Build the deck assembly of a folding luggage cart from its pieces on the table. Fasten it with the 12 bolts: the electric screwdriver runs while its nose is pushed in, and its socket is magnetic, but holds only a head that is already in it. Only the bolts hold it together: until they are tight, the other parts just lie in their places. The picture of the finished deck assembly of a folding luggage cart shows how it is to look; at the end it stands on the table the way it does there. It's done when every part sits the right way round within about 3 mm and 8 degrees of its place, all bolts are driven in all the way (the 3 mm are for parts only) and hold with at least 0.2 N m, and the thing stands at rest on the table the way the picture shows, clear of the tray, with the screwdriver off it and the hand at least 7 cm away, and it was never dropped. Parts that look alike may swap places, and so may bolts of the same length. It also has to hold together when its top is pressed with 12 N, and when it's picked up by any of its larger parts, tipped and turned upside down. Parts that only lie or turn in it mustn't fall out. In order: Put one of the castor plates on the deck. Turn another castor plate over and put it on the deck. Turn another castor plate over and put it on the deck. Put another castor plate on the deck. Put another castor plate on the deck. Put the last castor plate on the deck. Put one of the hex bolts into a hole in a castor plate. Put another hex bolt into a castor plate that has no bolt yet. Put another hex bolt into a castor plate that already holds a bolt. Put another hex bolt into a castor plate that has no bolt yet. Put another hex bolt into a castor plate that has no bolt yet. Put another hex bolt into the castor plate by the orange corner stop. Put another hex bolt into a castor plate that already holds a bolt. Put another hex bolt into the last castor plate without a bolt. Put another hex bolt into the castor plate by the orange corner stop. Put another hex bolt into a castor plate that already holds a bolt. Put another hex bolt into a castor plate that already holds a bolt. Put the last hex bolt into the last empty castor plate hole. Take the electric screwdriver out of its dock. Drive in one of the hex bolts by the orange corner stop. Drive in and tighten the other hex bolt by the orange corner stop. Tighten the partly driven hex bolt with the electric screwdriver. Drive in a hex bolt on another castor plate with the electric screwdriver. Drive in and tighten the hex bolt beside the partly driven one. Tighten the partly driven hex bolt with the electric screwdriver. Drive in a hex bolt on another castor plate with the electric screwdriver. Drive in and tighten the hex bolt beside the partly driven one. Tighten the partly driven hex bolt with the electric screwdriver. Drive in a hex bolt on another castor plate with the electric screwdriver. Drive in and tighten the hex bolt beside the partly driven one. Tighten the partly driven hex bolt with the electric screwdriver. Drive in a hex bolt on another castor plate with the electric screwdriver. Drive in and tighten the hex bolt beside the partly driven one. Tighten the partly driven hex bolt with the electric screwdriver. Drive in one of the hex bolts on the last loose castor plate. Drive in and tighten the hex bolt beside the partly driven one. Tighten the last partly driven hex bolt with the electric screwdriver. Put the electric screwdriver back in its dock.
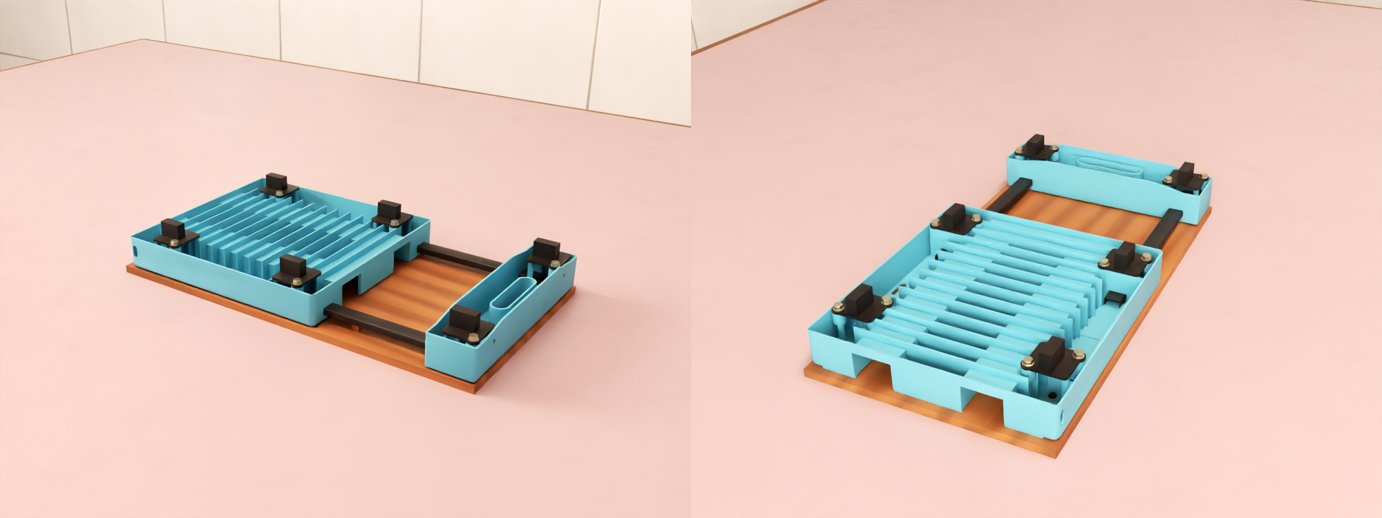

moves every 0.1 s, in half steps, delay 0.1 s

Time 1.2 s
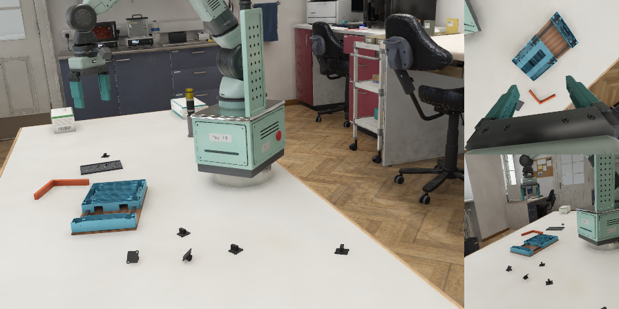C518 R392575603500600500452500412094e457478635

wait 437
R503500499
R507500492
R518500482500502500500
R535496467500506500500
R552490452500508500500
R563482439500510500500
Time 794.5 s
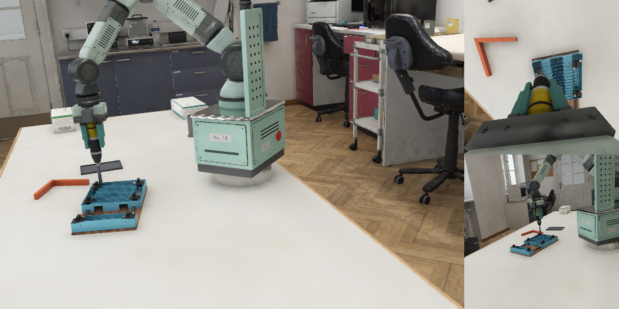C518 R382614627500600501600500507034e429496657

R500498500
hold
hold
hold
hold
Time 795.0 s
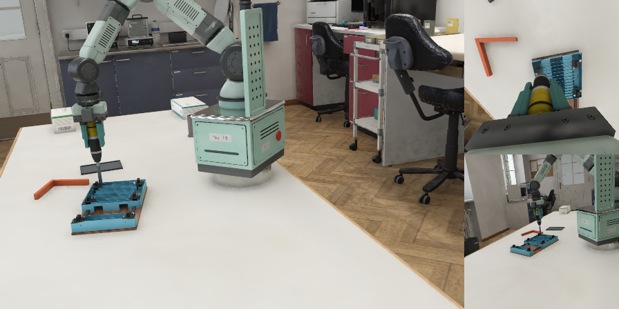C518 R382613627500600501600500507034e430496657

Re496504509
hold
hold
hold
hold
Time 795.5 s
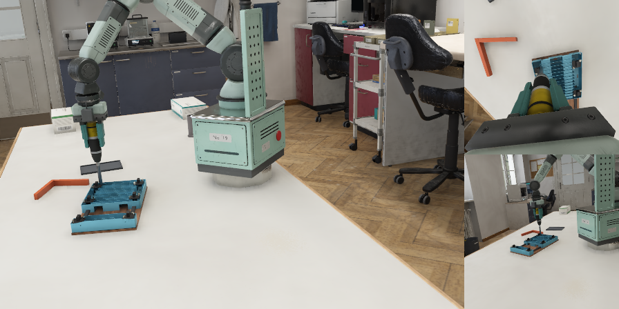C518 R382613627500600501600500507034e429496658

hold
hold
hold
hold
hold
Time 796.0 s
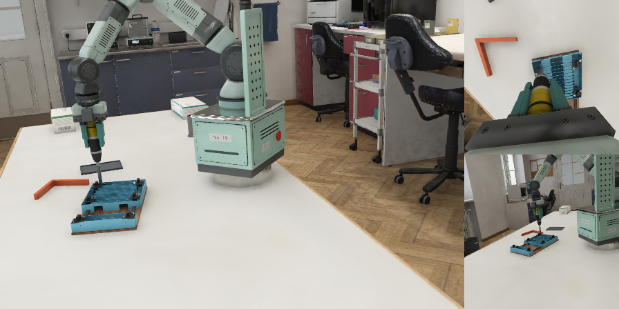C518 R382613627500600501600500507034e429496658

hold
hold
hold
hold
hold
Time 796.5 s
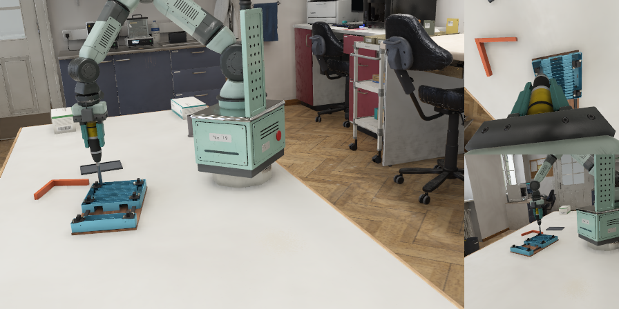C518 R382613627500600501600500506034e429496658

hold
hold
hold
hold
hold
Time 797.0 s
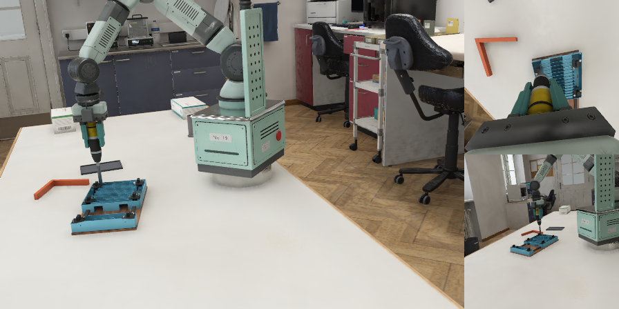C518 R382613627500600501600500506034e429496658

hold
hold
hold
hold
hold
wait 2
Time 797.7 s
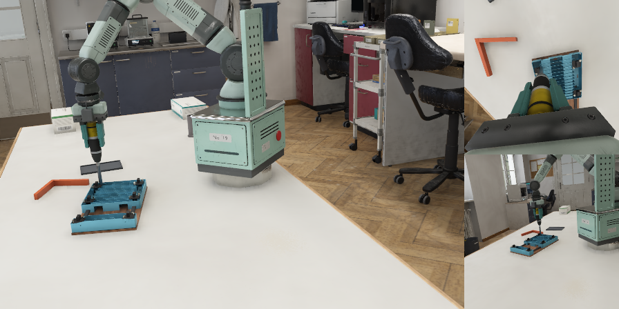C518 R382613627500600501600500506034e429496658

hold
hold
hold
hold
hold
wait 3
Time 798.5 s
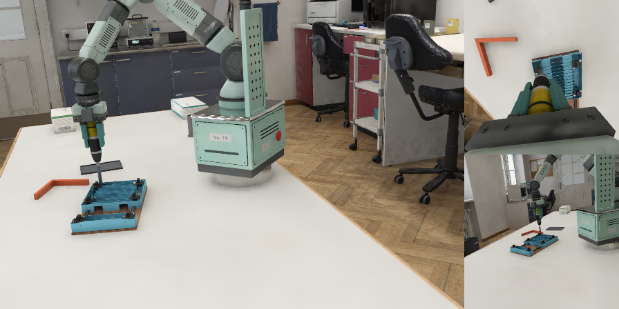C518 R382613627500600501600500506034e429496658

hold
hold
hold
hold
hold
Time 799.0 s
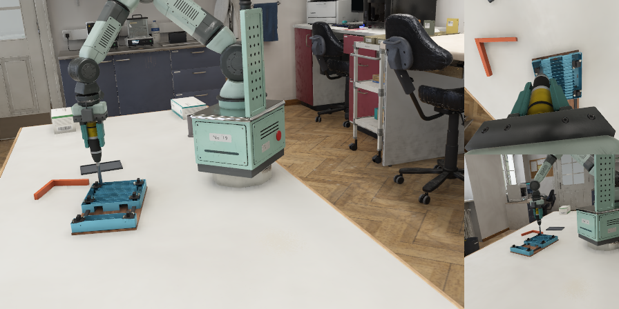C518 R382613627500600501600500506034e429496658

hold
hold
hold
hold
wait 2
R504500501499500502500
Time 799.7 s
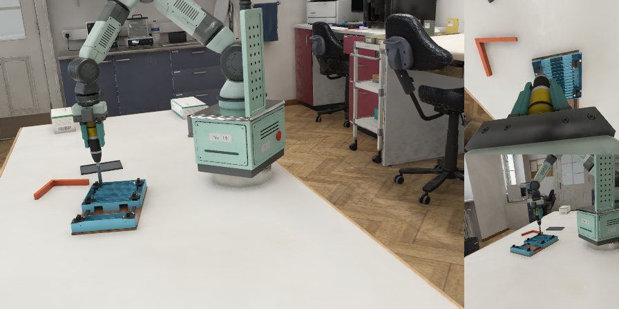C518 R382613627500600501600500506034e429496658

R508500501498500506500
R514502503496500509500
R517502505497500514500
R522502505496500516500
R522502505495500517500
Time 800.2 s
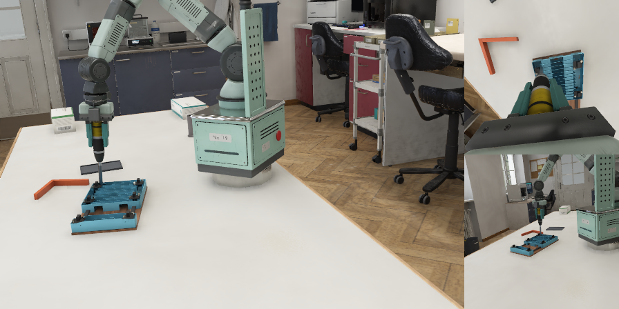C518 R385613627490600498599510507034e433492657

R522504505495500517500
R522504505496500516500
R522506505496500516500
R524508505495500517500
R524508505495500517500
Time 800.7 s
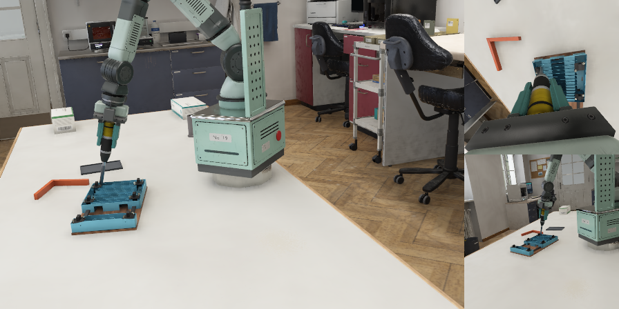C518 R391614629472596494596528505034e441486649

R522510505496500516500
R522510505496500516500
R524510505495500517500
R522506505496500516500
R518502503497500514500
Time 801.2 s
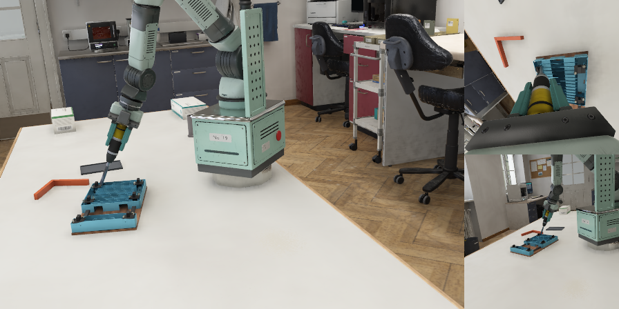C518 R396616630456589490589545504034e448487625

R511494500499500508500
R506486496
R499480480
R496478468501500496500
R488478454503498488500
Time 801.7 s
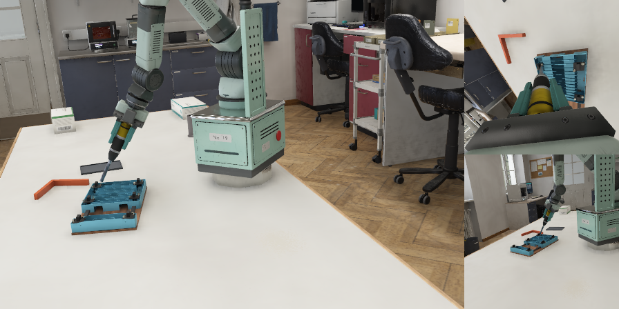C518 R398613628452587489587549503034e452487620

R481482447504498480500
R474484442506500474500
R470484440507500473500
R468484440508500471500
R470488440506500470500
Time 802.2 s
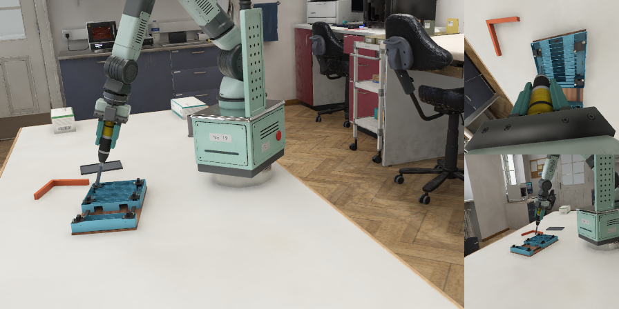C518 R392609614471596494595529506034e448483635

R472492437506500470500
R473494438506500470500
R479498444506500474500
R485502451504500480500
R493504463502500490500
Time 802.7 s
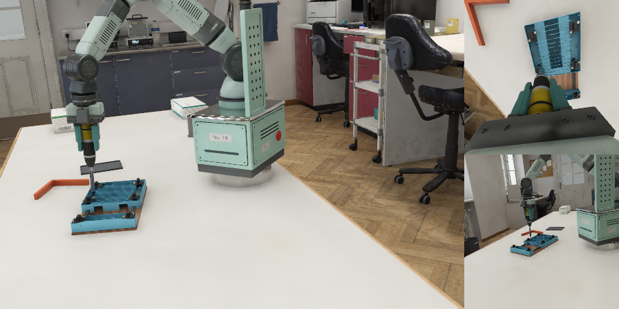C518 R385608598497600500600503506034e432494642

R499502482
R503500493500500500500
hold
hold
R500498500
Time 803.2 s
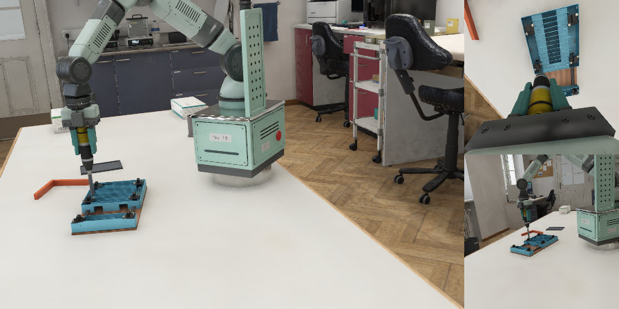C518 R385609594500600500600500506034e429498639

Re521490465
hold
hold
hold
hold
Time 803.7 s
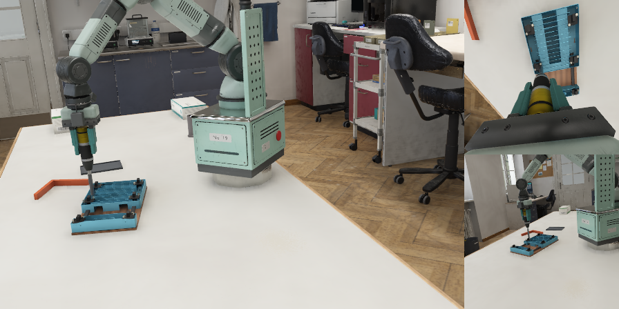C518 R385609594500600500600500506034e432497635

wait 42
R498500506
R496504509
R497506512
R497506512
R496504509
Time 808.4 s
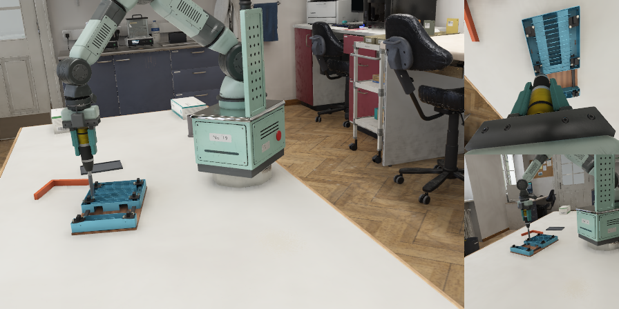C518 R384610596500600500600500506034e431497635

R499502504
R500502500
R500502500
hold
R500500500
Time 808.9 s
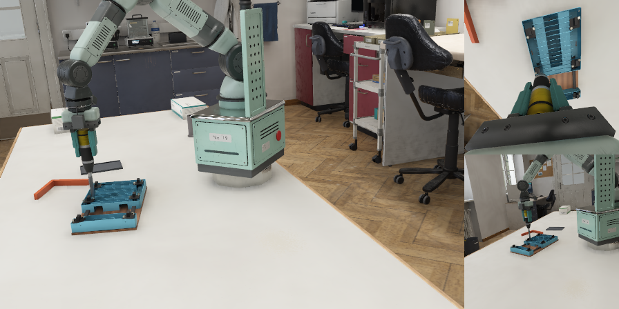C518 R384611597500600500600500506034e431498636

R500502500
R500502500
R500502500
hold
hold
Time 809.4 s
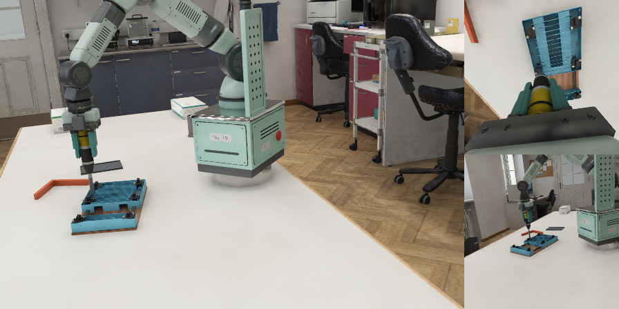C518 R384612597500600500600500506034e430498635

hold
hold
hold
Re494504510
hold
hold
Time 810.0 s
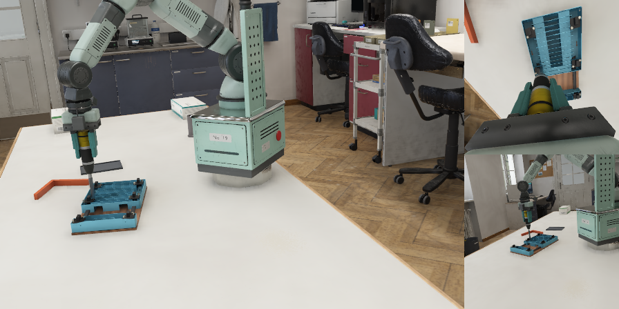C518 R384612597500600500600500506034e430498636

hold
hold
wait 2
R500500500
R498502499
hold
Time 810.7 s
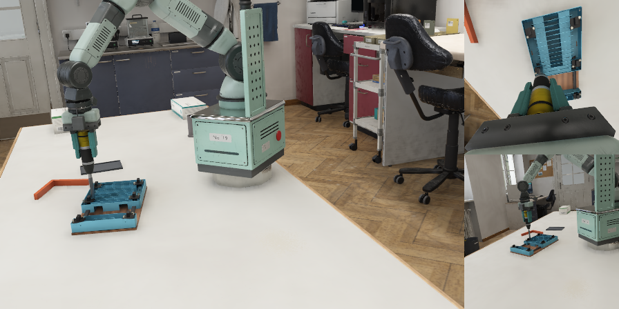C518 R384612597500600500600500506034e430499637

R500502500
R500504500
R500506500
R500508500
R500508500
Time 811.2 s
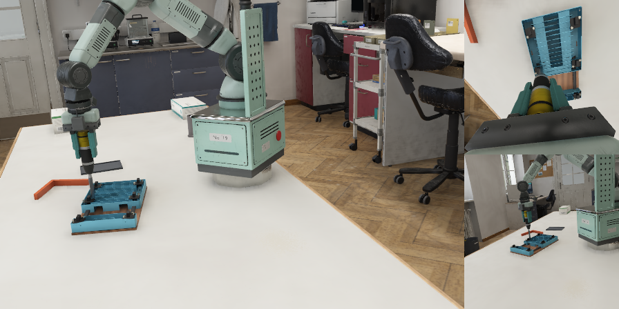C518 R384612597500600500600500506034e429499637

hold
hold
hold
R500506500
hold
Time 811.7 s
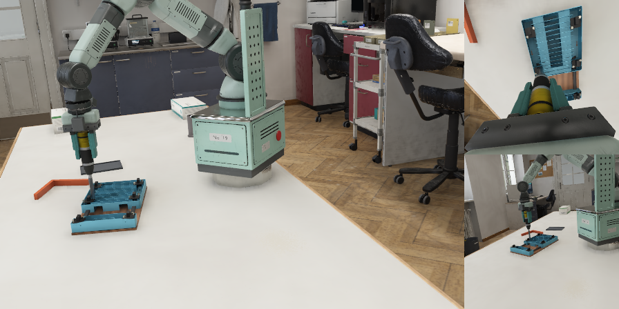C518 R384613597500600500600500506034e429499637

hold
R500506500
hold
hold
hold
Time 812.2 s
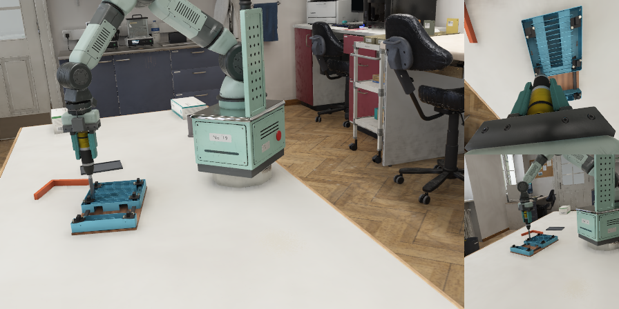C518 R384613597500600500600500506034e429499637

hold
hold
hold
hold
hold
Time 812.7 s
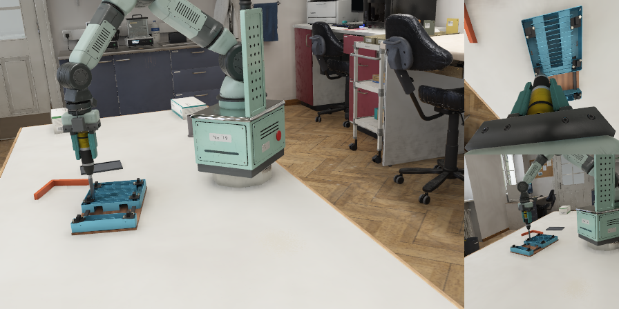C518 R384613597500600500600500506034e429499637

hold
hold
hold
hold
R500500500
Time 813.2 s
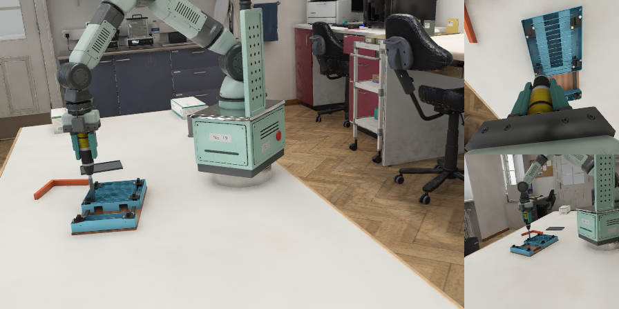C518 R384613597500600500600500506034e429499636

R500496500
hold
hold
hold
hold
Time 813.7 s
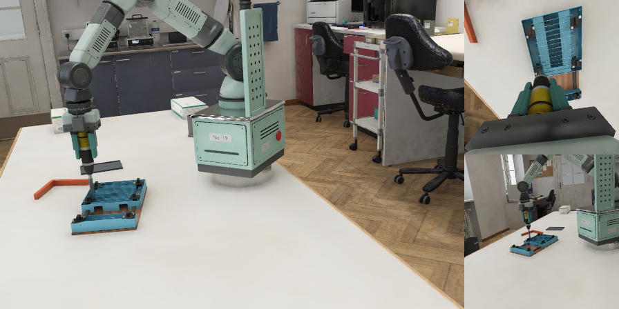C518 R384613597500600500600500506034e429499637

Re491506516
hold
hold
hold
hold
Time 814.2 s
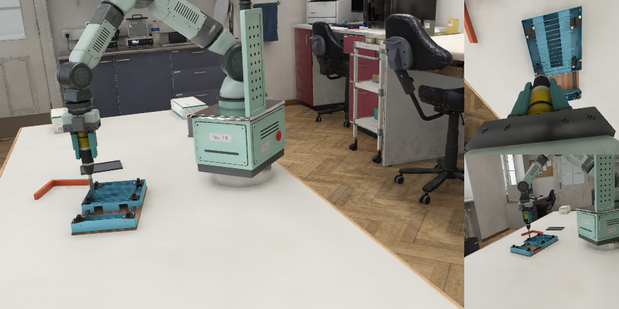C518 R384613597500600500600500506034e428500639

hold
hold
hold
hold
hold
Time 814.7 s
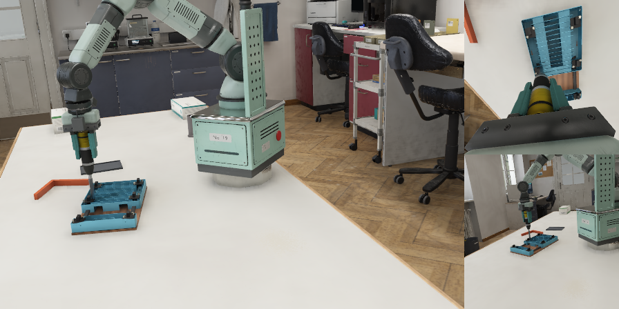C518 R384613597500600500600500506034e428500639

hold
hold
hold
hold
R503500499501500503500
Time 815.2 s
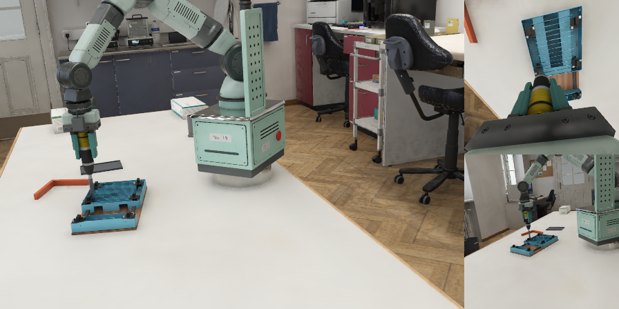C518 R384613597500600500600500506034e428500639

R509500495502500505500
R514502493504500510500
R519502490507500514500
R522502489508500516500
R522504489508500518500
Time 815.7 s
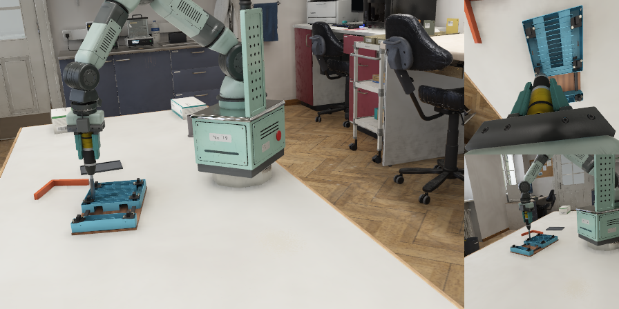C518 R387613596492600504600507506034e432497634

R521504491507500516500
R521506491507500516500
R521506491508498516500
R522506489508498516500
R521508491508500516500
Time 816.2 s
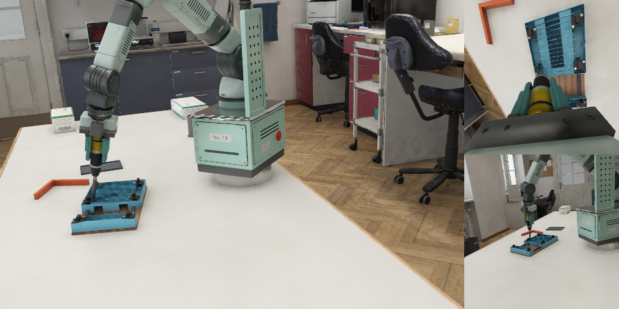C518 R392614593475596512597524508034e443493621

R519508490507500516500
R519510490507500516500
R519508490508500516500
R519504490507500516500
R516498493506500513500
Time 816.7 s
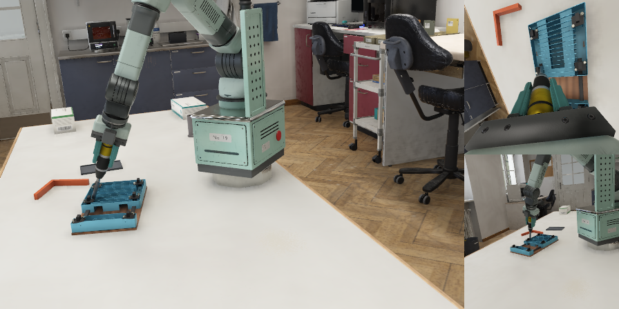C518 R397616591460589520591539511034e455494606

R507488494
R498480495500500500500
R485476494497502492500
R476476497494502487500
R468478500489502480500
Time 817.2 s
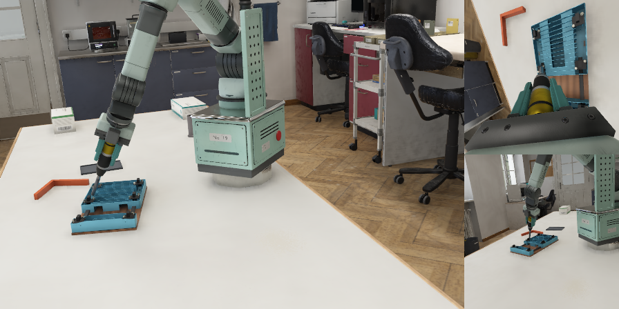C518 R398613589457588521590542511034e458493605

R462482502486502475500
R458486502485500472500
R459488501486500471500
R458490502486500471500
R462494502487498473500
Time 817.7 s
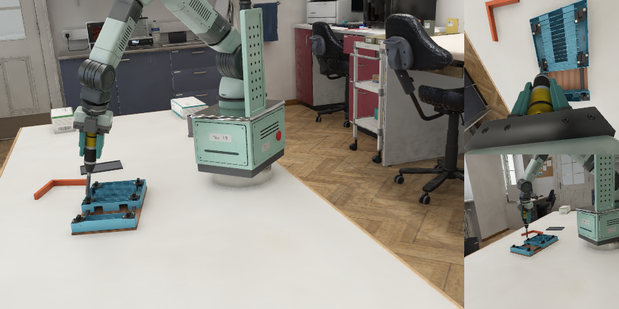C518 R388609589478597511598521506034e441493622

R463498500486498475500
R468500498489498478500
R479500498493498484500
R491500496
R497500497498500499500
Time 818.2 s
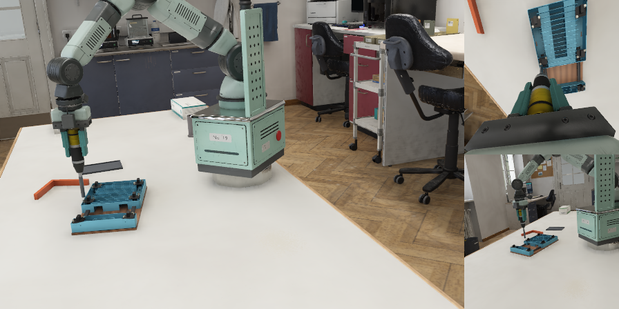C518 R380608589499600501600501507034e428501633

hold
hold
R500498500
Re494504510
hold
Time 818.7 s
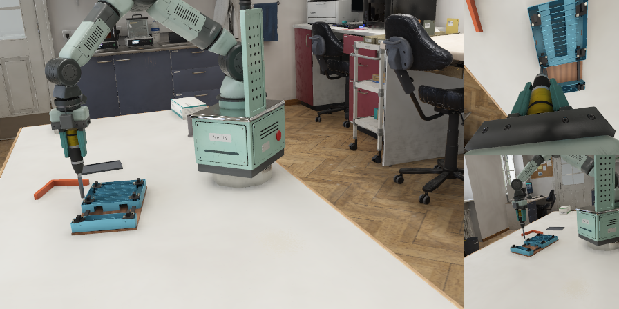C518 R379609589500600500600500507034e428502634

hold
hold
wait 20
R500498504498500499500
R498500514494500498500
R494502526490500498500
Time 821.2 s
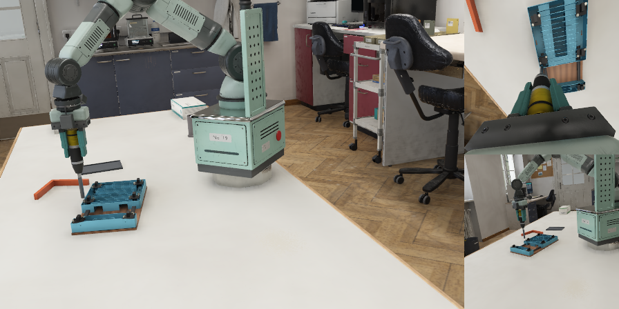C518 R379609589500600500600500507034e427502635

R495504535482500497500
R494506536479500498500
R494508530482500497500
R498506516488500497500
R500504506
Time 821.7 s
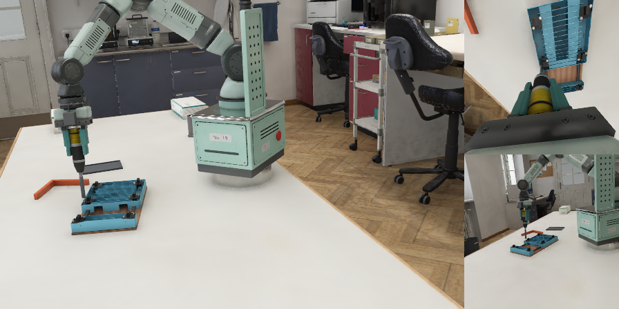C518 R378611597502599486600499507034e425502648

hold
hold
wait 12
R499500497
hold
R500502500
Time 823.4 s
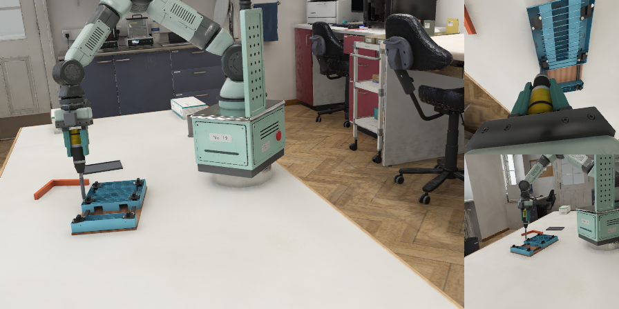C518 R378611598503599483600499507034e424503650

R500502500
R500502500
hold
R500502500
hold
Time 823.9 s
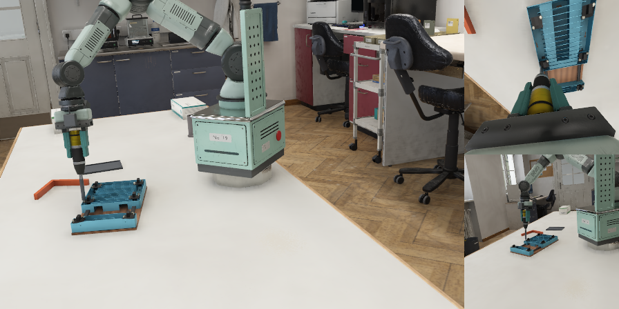C518 R378612597502599483600499507034e424503650

hold
hold
R500498500
hold
hold
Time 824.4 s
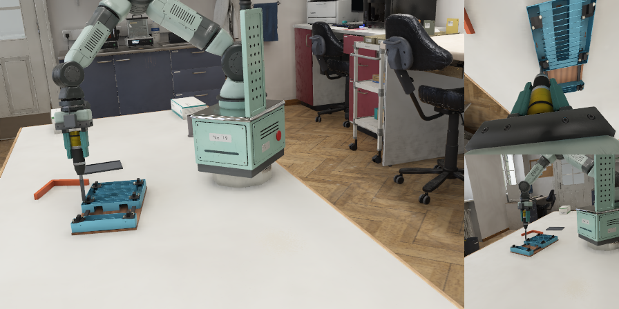C518 R378613597503599483600498507034e423503650

hold
hold
hold
hold
hold
